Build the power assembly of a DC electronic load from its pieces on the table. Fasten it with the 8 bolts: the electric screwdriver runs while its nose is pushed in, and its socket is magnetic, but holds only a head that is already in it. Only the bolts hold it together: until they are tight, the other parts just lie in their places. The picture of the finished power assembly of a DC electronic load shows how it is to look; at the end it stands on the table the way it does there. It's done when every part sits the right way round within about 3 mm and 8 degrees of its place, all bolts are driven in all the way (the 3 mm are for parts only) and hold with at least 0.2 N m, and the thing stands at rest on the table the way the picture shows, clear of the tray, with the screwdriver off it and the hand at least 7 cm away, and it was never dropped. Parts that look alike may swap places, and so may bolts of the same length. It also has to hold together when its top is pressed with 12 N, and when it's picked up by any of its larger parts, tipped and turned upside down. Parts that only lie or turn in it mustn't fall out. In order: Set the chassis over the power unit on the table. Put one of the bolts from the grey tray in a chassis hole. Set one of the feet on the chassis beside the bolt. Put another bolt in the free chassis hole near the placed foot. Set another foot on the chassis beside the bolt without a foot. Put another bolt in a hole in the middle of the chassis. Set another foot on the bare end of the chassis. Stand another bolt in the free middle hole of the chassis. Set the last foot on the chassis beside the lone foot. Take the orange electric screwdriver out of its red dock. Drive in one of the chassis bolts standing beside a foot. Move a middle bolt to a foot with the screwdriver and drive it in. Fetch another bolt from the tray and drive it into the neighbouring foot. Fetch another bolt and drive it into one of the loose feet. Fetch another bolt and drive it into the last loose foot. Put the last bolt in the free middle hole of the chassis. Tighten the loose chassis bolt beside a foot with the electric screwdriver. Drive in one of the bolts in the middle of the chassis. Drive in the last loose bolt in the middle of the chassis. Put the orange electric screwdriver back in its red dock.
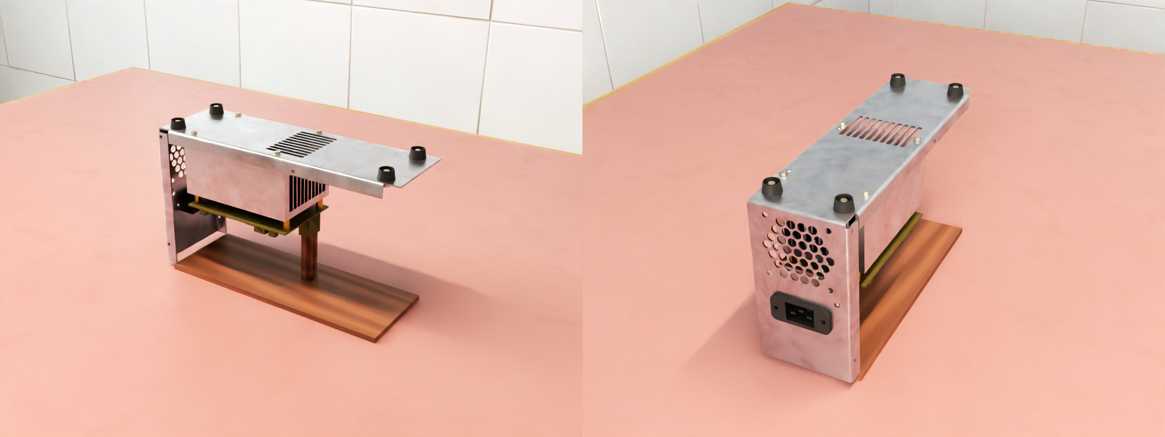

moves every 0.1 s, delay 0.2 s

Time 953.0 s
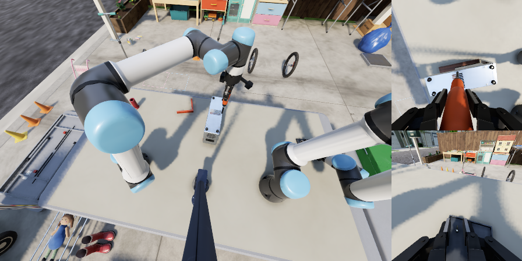C560 R687702344476548585596501526023 L544630377501600500458500409042

hold
hold
hold
L499500501
hold
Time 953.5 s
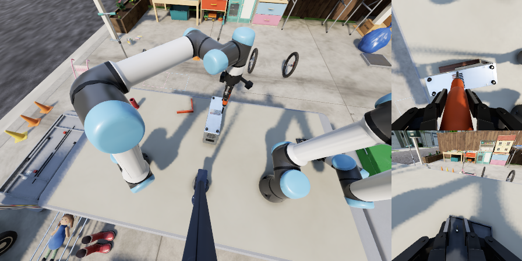C560 R687702344476548585596501526023 L544630377501600500458500409042

L499500500
L499501499
L499501499
L499499499
L498500500
